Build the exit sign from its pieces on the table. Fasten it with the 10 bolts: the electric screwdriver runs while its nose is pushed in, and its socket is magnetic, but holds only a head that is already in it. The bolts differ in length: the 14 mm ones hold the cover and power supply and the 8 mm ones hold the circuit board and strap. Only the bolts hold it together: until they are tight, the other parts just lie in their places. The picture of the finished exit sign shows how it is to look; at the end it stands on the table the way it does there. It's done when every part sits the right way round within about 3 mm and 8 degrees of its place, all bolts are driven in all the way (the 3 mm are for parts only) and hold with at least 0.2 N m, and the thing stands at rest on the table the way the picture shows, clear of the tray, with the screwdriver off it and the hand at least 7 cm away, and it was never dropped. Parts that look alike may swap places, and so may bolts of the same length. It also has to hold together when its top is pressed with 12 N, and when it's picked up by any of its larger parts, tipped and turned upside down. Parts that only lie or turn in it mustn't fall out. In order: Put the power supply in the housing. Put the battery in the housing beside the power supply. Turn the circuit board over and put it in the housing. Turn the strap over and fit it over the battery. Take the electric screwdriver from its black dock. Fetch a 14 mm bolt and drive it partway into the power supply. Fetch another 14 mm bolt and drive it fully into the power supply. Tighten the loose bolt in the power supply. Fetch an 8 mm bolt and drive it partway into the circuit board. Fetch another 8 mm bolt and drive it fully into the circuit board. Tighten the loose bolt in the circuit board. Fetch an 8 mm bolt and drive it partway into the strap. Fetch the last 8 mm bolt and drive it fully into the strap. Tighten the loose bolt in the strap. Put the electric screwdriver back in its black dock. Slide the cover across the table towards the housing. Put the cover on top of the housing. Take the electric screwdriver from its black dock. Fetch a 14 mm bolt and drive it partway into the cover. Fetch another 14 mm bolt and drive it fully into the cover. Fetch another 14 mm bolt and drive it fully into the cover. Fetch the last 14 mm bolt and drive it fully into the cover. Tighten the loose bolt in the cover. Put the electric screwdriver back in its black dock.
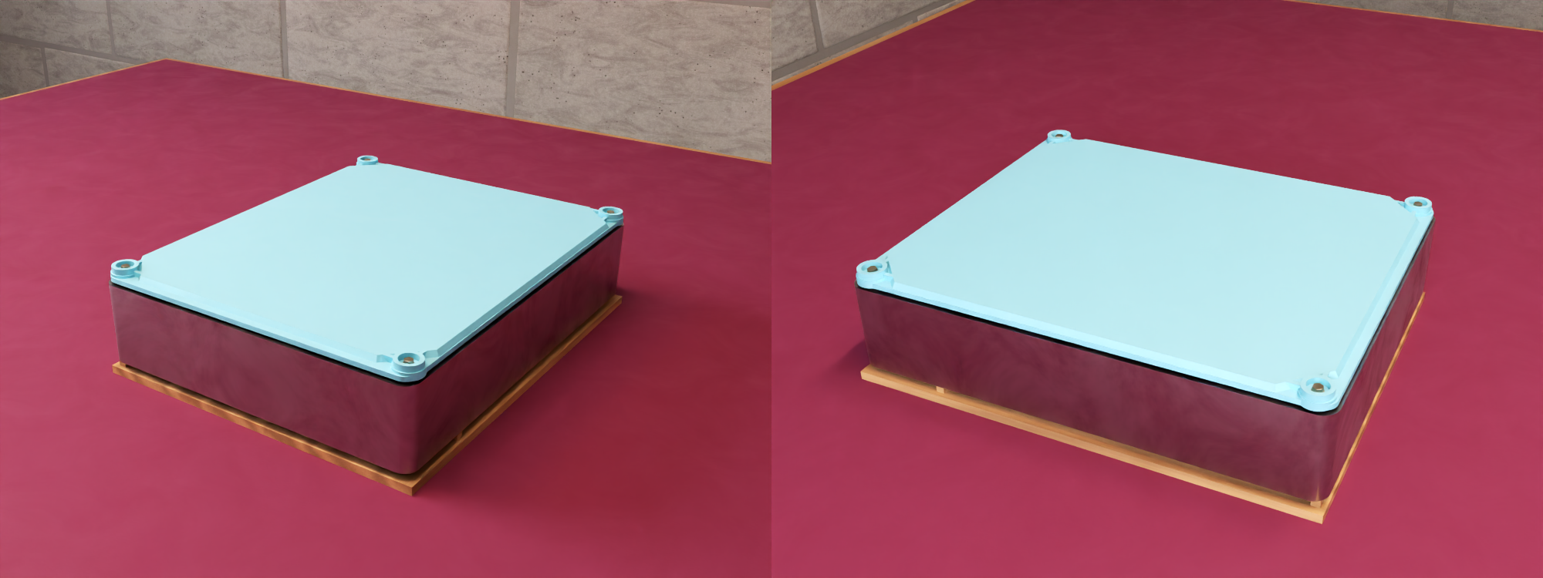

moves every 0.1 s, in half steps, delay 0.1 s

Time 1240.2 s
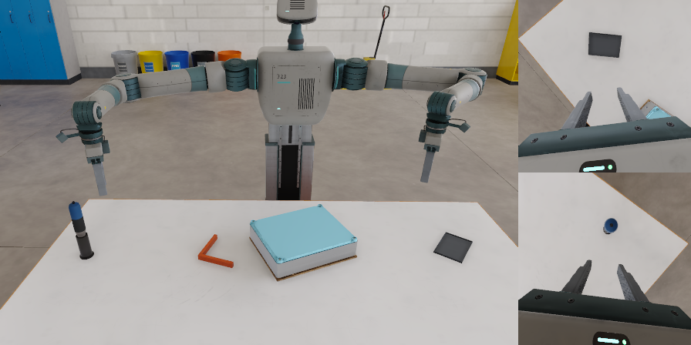C527 R370663534499600500462500593062e372599618 L645664552500600500457500410060e700596618

R625502544500488497500
R626504546503486497500
R625504547503486497500
R625504547501486499500
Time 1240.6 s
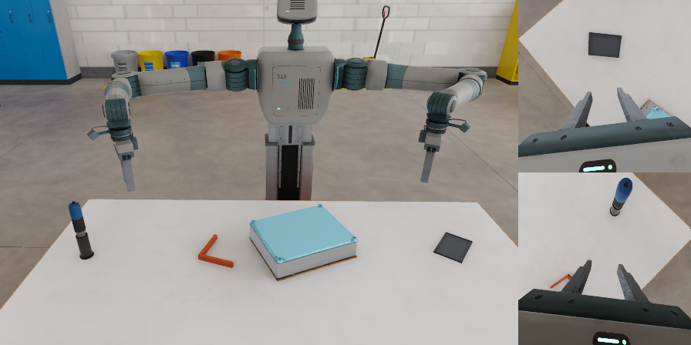C527 R391663541499600500455500589062e371598624 L645664552500600500457500410060e700596618

R626502546500488497500
R626502546500488497500
R619500542500488497500e504504476
R608500536501488499500
